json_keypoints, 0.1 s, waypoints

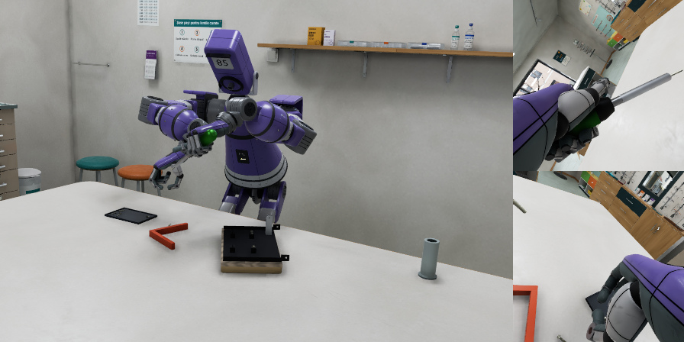R 605 -50 875, 7 -1 -100, 43 -90 4, 4, tips 18 33 106, 18 61 108, 7 44 74, -10 40 66. L 769 134 1013, 47 6 -88, -65 69 -30, 0, tips 65 -95 79, 21 -31 72, 5 -28 60, -11 -25 55. Base. Camera 2004 725 1324, -92 -31 -23, -33 94 4
{"right": {"points": [595.7, -49.7, 994.6, 599.4, -39.6, 874.5, 609.7, -61.4, 875.4], "thumb": [17.6, 33.0, 106.1], "index": [18.2, 60.6, 107.7], "middle": [6.6, 43.8, 74.2], "ring": [-10.0, 40.5, 66.0]}, "left": {"points": [712.7, 127.5, 1118.9, 762.1, 141.2, 1009.9, 775.2, 127.3, 1016.0], "thumb": [65.2, -95.5, 78.9], "index": [21.0, -30.6, 72.2], "middle": [4.7, -27.9, 60.4], "ring": [-10.6, -25.1, 54.9]}, "base": [0.0, 0.0, 0.000]}

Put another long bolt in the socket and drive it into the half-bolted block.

{"right": {"points": [585.5, -27.3, 916.9, 586.2, -28.3, 796.4, 593.3, -50.2, 798.8], "thumb": [17.7, 32.9, 106.2], "index": [17.7, 60.2, 107.9], "middle": [6.6, 43.7, 74.2], "ring": [-10.0, 40.9, 65.2]}, "left": {"points": [710.3, 179.5, 1120.4, 769.3, 227.1, 1026.8, 782.8, 212.7, 1030.1], "thumb": [64.7, -95.5, 79.8], "index": [21.1, -31.4, 67.1], "middle": [5.1, -31.6, 58.7], "ring": [-11.4, -28.9, 50.5]}, "base": [-0.1, -0.1, 0.000]}
